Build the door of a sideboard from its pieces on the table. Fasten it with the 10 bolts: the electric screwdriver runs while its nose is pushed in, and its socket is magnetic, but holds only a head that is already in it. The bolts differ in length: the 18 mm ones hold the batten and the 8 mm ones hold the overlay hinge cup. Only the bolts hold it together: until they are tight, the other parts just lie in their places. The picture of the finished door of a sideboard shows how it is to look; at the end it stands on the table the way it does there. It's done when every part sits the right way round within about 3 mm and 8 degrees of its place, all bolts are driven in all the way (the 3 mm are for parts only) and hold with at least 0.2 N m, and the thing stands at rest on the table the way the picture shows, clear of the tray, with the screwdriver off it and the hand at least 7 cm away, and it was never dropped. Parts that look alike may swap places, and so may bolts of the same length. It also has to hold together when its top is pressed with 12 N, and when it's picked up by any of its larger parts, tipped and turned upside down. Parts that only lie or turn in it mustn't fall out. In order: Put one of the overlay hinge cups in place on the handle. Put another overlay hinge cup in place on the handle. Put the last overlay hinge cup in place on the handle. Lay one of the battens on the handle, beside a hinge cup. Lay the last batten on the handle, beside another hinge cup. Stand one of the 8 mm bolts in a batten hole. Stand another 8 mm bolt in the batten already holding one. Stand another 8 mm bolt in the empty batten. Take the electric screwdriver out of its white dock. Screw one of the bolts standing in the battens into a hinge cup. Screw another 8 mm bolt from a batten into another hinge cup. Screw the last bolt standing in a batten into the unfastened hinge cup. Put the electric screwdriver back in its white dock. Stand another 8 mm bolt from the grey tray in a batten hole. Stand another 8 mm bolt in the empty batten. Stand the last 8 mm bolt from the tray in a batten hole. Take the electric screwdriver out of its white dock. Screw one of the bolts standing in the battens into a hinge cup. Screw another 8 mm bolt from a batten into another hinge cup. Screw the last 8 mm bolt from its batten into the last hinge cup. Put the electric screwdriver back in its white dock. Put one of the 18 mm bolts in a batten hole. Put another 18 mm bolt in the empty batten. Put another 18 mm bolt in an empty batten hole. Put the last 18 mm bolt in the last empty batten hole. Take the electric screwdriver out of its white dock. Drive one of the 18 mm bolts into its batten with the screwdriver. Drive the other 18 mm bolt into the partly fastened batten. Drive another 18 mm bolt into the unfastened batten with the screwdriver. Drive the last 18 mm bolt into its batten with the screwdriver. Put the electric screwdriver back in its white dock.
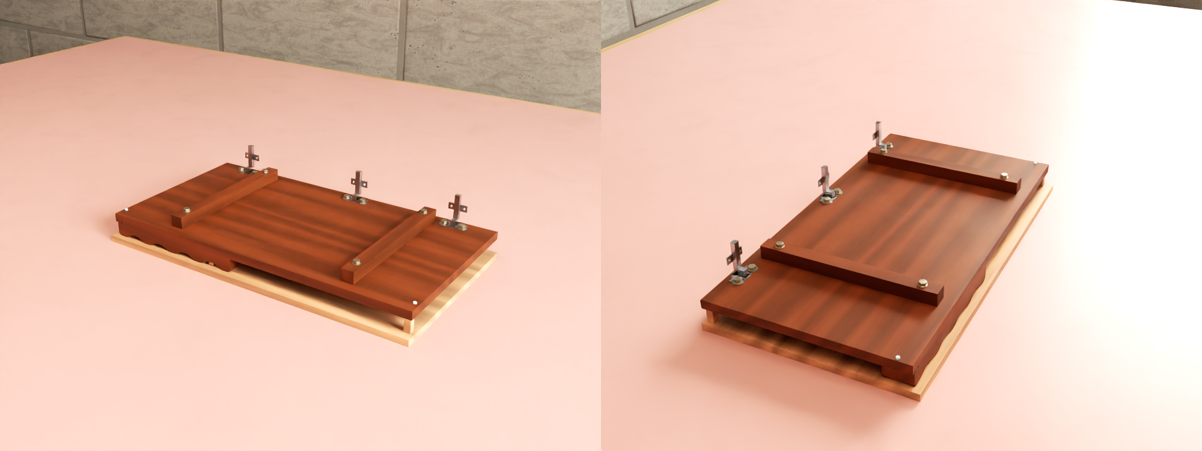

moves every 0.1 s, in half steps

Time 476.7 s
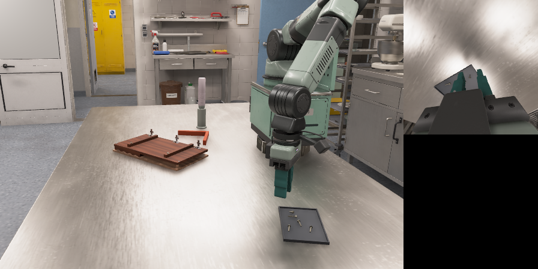C517 R552600456500600500552500585030e592483497

R496500504500534500500
R498500502500530500500
R498500502500524500500
R500500502500516500500
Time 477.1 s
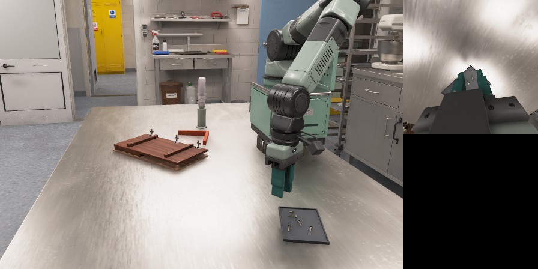C517 R551600457500600500568500573030e593483497

R500500500500508500500
Re508506500
hold
R500500500
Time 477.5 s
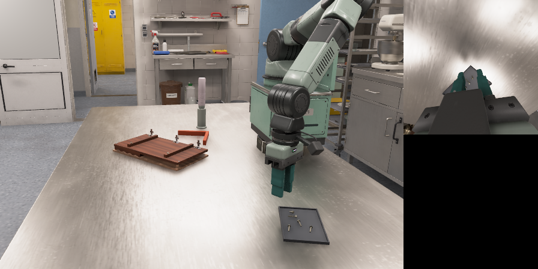C517 R551600457500600500570500572030e594484497

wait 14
R500500500500500500497
R500500500504500504500
R502500498508500508500
R504500496513498515497
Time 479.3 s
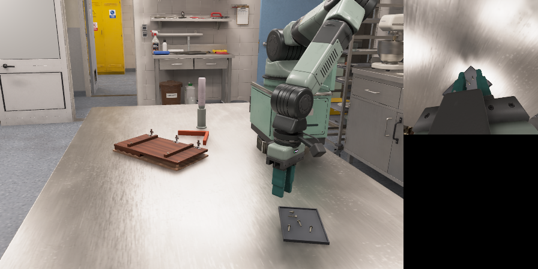C517 R551600456497600503570500572024e596486497

R504500494519498519500
R506500494523500525497
R506500494525500527500
R508500494527500527497
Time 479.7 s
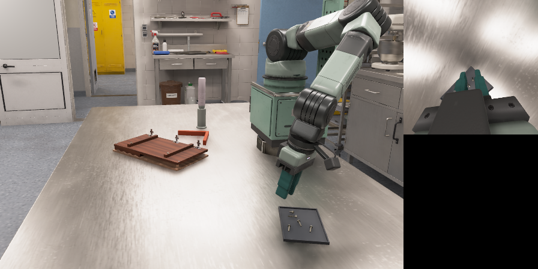C517 R553600455480596519569500572018e606496496

R506500494527500527500
R506502494527498529497
R506502494527498529500
R508502492527498529497e496564494
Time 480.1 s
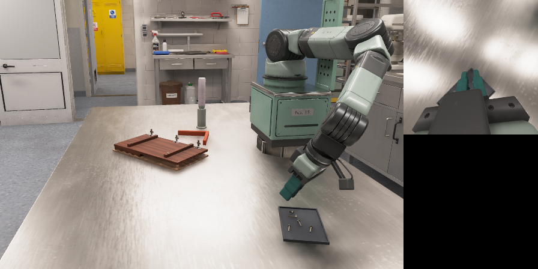C517 R554600454461585537569500573012e611511496

R508502492525500527500
R506506492523500525500
R504510494521500523500
R504516494517500519500
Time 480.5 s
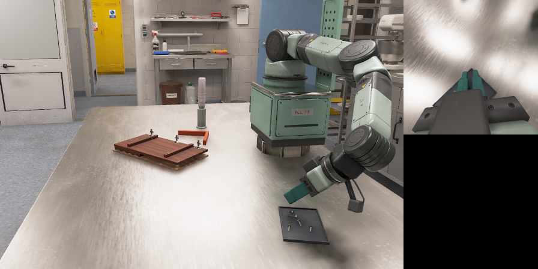C517 R556601452448570549568500573012e608524495

R502522496513500515500
R502520498508498508500
R502516500
hold
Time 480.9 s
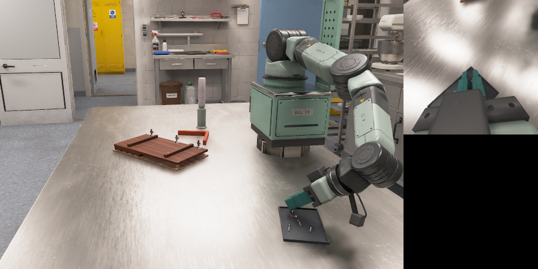C517 R556605452444564552568500573012e603533494

R500504500
hold
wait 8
R500502500
R500504500
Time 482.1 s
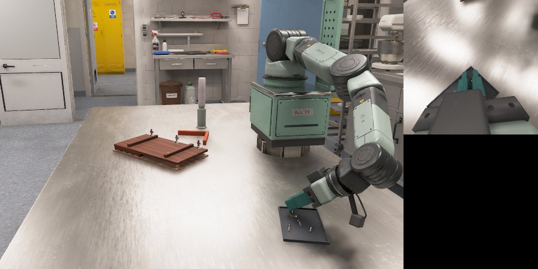C517 R556605452444565552568500573012e602533494

R500508500
R502508500
R500508500
R500506500
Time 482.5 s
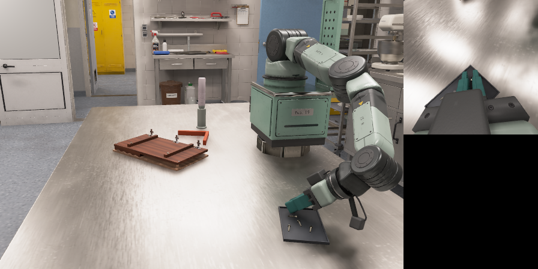C517 R556607452444565552568500573012e602534494

R500506500
R502504500
R500504500
R500504500
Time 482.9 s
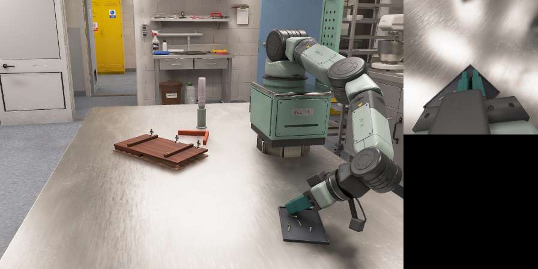C517 R556608452444565552568500573012e601535494

hold
R500502500
R500500500
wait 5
R500500500500500500496
hold
hold
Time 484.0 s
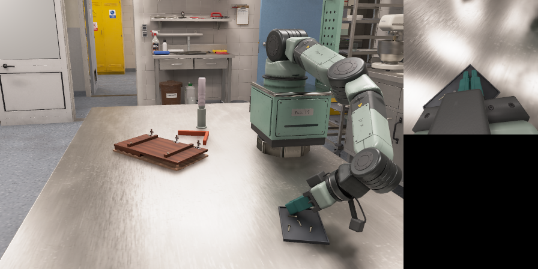C517 R556608452444565552568500573007e601535494

R500500500500502500497
hold
hold
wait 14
Re494494498
